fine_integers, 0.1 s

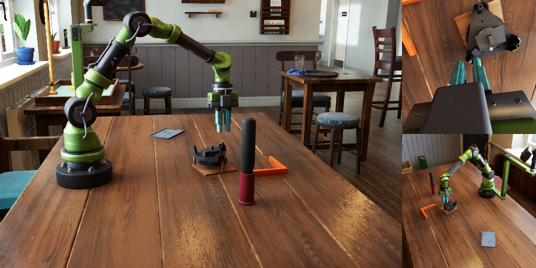R 452 99 125, 1 -13 -99, -99 -11 0, 17. Camera 201 -1313 489, 12 96 -26, 99 -12 0
45247,9918,12506,22733,-20382,1444,1706

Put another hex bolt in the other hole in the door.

45261,9770,11413,23379,-20961,42,1306
